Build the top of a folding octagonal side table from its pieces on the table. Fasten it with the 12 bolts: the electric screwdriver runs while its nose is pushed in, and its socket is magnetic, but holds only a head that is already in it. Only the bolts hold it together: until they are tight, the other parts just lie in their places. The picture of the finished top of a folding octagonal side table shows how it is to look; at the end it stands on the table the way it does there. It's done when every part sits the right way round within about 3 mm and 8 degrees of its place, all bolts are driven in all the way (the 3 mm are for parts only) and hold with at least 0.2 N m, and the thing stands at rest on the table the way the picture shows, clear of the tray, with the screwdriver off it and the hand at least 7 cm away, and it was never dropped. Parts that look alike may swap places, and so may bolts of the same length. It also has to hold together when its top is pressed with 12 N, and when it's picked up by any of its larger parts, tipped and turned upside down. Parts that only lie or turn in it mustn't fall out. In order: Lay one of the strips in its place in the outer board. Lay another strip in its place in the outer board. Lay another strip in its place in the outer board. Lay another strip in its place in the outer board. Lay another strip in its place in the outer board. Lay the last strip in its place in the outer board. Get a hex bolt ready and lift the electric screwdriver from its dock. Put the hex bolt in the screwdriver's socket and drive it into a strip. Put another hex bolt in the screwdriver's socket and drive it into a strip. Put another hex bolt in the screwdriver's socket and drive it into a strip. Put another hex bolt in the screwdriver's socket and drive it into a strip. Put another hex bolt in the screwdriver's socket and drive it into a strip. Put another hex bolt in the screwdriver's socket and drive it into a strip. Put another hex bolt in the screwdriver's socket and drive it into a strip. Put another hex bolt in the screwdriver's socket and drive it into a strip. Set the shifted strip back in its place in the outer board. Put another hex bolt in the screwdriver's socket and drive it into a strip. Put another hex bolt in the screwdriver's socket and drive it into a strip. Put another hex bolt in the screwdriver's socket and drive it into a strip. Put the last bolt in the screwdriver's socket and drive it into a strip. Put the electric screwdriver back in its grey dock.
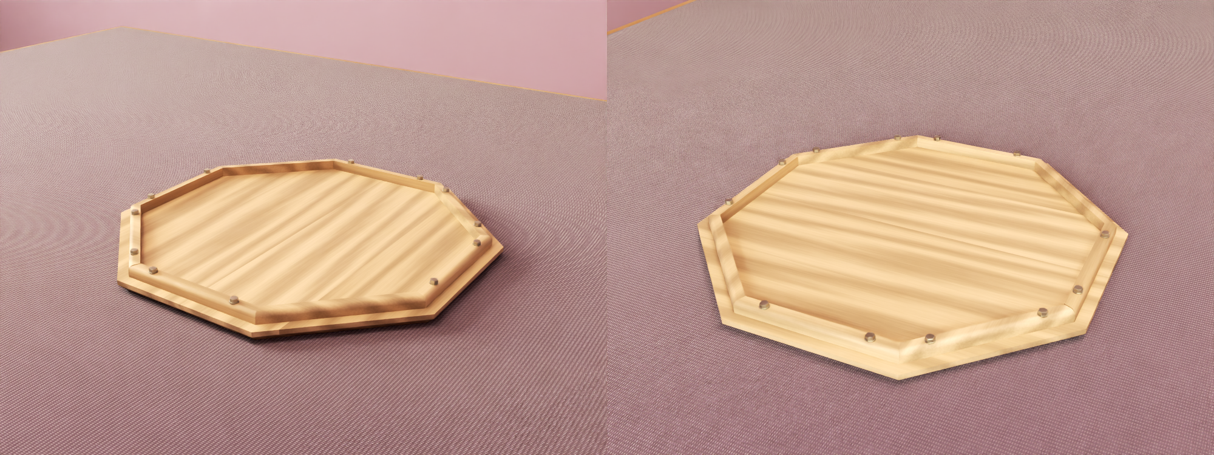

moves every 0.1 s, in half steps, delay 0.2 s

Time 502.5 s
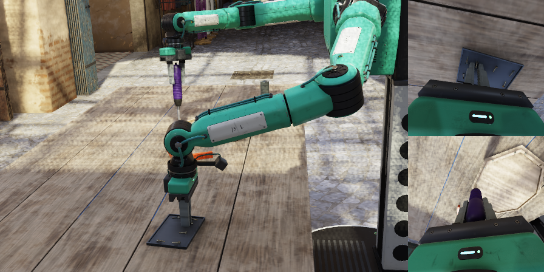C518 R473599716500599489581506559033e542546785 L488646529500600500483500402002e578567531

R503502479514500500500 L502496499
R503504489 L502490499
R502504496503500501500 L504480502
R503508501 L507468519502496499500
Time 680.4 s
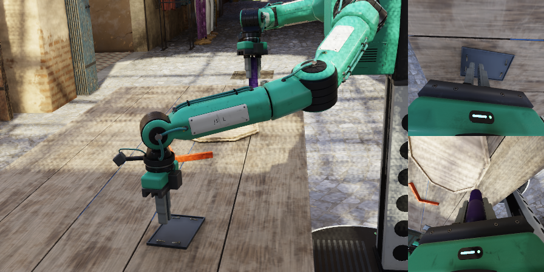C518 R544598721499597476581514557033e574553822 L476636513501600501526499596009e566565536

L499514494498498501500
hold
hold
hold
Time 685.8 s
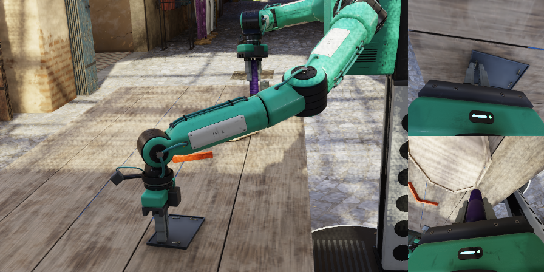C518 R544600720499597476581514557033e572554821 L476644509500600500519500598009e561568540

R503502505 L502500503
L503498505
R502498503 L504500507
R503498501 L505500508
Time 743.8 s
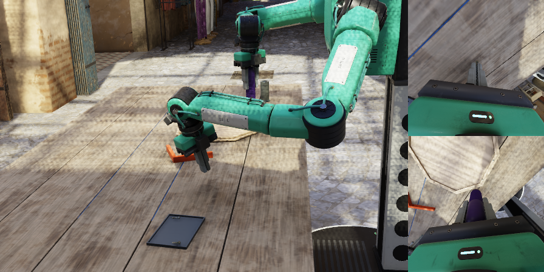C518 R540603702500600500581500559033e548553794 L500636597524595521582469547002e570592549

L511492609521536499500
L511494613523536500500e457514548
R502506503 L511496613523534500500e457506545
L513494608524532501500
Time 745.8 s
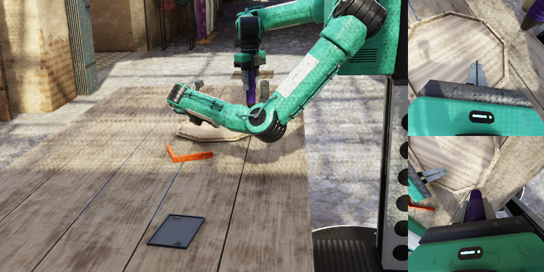C518 R540604702500600500581500559033e547554794 L509638704557565551568498427002e545608611

L501512497
L501508497
R502508499 L500506500
L500504500
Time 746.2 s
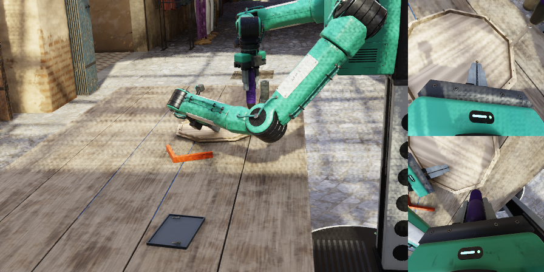C518 R540604702500600500581500559033e548554794 L509642705556564552567500426002e546609613

R503506501 L500504500
R503506501
hold
hold
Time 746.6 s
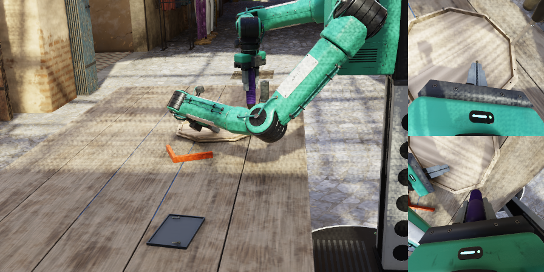C518 R540604702500600500581500559033e548554794 L509642705557564552567500426002e546609613

hold
R502506499
R502508499
hold
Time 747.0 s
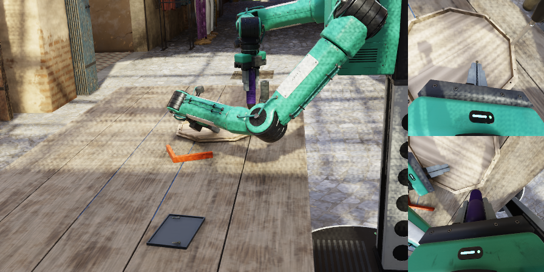C518 R540604702500600500580500560033e548554794 L509642705557564552567500426002e546609613

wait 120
R503506501
R503498501
R500486500
R500466500
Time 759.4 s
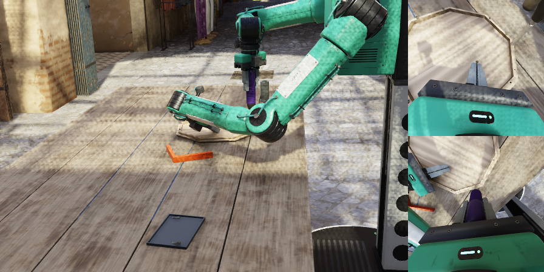C518 R540604701500600500581500559033e548554794 L509642705557564552567500426002e546609613

R498444501
R487424501
R472420504 L501502502
R452428506 L501494502
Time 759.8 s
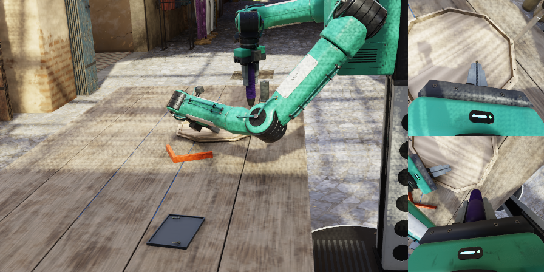C518 R540597702500600500581500559033e547550794 L509642705557564552567500426002e546609613

R436444507 L499484503502500496500
R423464508 L498470501511500488500
R418480508 L501462497520500478500
R418490508 L500460496528500469500
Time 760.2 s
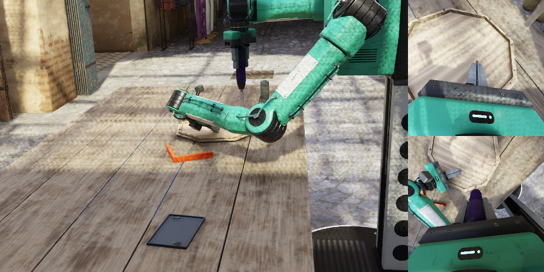C518 R528582703501600500581500559033e545541792 L508640705558562553567500426002e545608614

R429494507 L500462496533500466500
R443500507 L500468496533500466500
R459502506 L501472497528500469500
R477504505 L502478499522500475500
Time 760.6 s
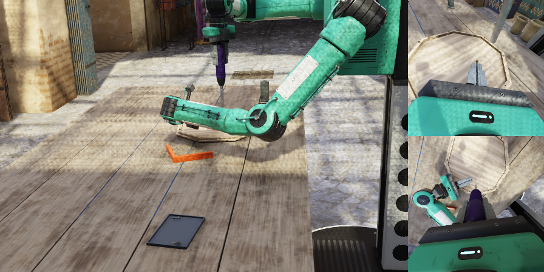C518 R512580705501600500581499559033e544540790 L508633705568539562567500426002e546609616

R490506504 L502484499517500482500
L503490498511500488500
R502498499 L503494498506500491500
hold
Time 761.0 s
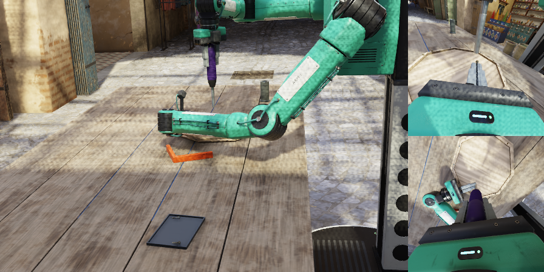C518 R506582706500600500581500559033e543540789 L507629704573514567567500426002e548610621

hold
hold
hold
hold
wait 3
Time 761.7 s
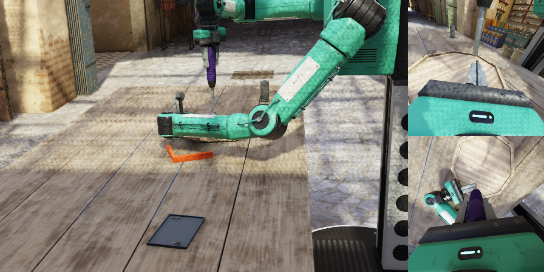C518 R506582706500600500581500559033e543540789 L507628704574509567567500426002e548611621

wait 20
R505500497
R507504493
R509506492
R507508493 L502496499
R505506497
R502506499
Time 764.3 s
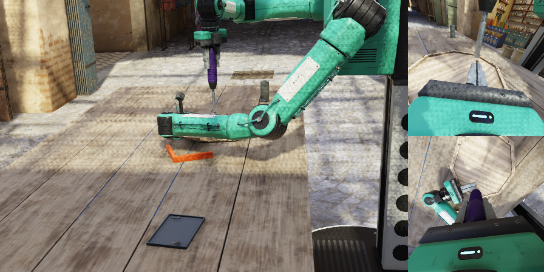C518 R507584704500600500581500559033e543542789 L507628704574509567567500426002e548611621

R499506498
R501508497
R502512499
R503514498 L503494501
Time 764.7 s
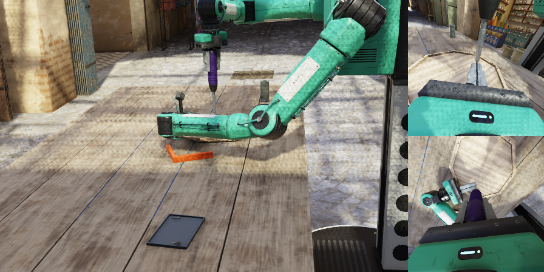C518 R507586704500600500581500559033e543542789 L507628704574509567567500426002e548611621

R503512498
R503508498
R503500501
R503494501
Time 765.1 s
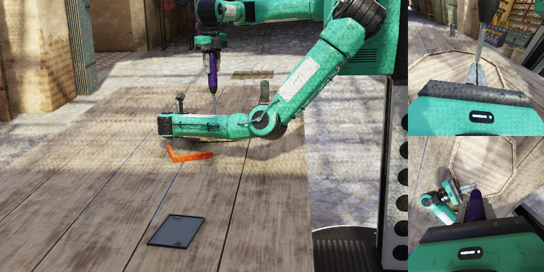C518 R507587704501600500581499559033e543543788 L507629704573510567567500426001e548611621

hold
hold
hold
R503498501
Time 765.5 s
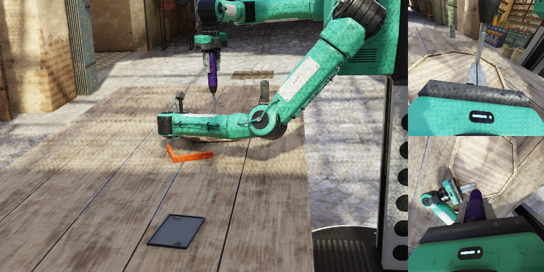C518 R507587704500600500581500559033e543543789 L507628704574509567567500426001e548611621

hold
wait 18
L502498499500500500515
hold
hold
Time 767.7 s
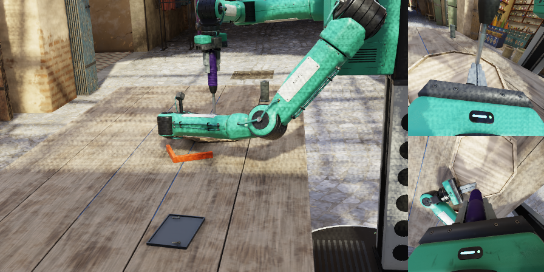C518 R507587704500600500581500559033e543543789 L507628704574509567567500426007e548611621

hold
hold
L501498497498500504500
L497496495494500509500
L491492489486500518500e481484477
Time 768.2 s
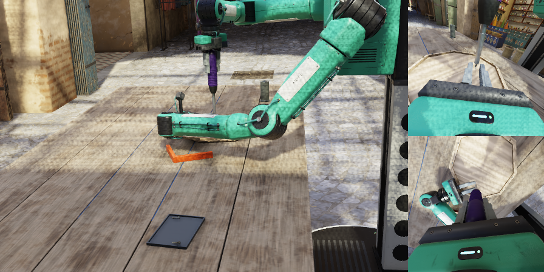C518 R507587704500600500581500559033e543543789 L507628704573510567567500426016e548611621

R503496498 L486492481478500525500
R511496495498500501500 L477490460471502537500
R519498493498500504500 L473490441468502543500
R533500489494500506500 L472492421474504545500
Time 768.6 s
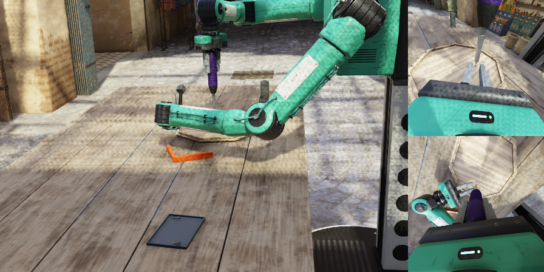C518 R507587704500600499581500559033e543543789 L504627699570534563567501426016e544607613

R550504485493500507500 L477496406479506541500
R564510482490500511500 L479496402483508537500
R573516478488500515500 L479496402488510531500e487458419
R576520479485500514500 L482498398491512527500
